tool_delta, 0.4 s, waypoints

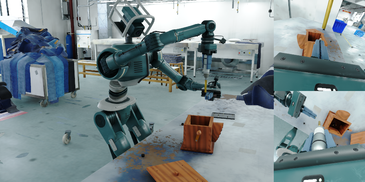R 364 240 1501, 0 100 0, 30 0 -95, 32. L 384 419 1531, -46 4 -89, -89 0 46, 2. Base. Camera 623, 0 24 97, 100 2 0

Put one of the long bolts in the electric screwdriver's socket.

R520482513500500500469 L500500500500500500503 B500500500
